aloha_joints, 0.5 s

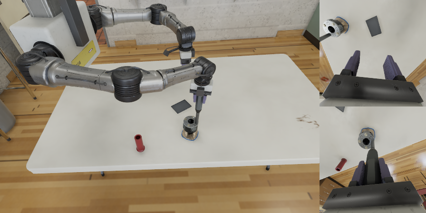R joints 88 7 -100 52 94 -81 -43, 662 -44 296, -1 -1 -100, 100 -3 -1, 32. L joints 81 36 -83 94 83 -92 -108, 560 168 328, 0 0 -100, -24 97 0, 60. Torso joints 441. Base. Camera 669 -725 940, -20 67 -72, 97 23 -6
[1.418, 0.623, -1.454, 1.642, 1.449, -1.601, -1.893, 0.63, 1.533, 0.119, -1.746, 0.916, 1.647, -1.421, -0.752, 0.34, 0.441, 0.000, 0.000, 0.000]

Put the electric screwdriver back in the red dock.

[1.418, 0.623, -1.454, 1.643, 1.449, -1.601, -1.892, 0.64, 1.580, 0.290, -1.730, 1.264, 1.622, -1.438, -0.577, 0.11, 0.441, 0.000, 0.000, 0.000]
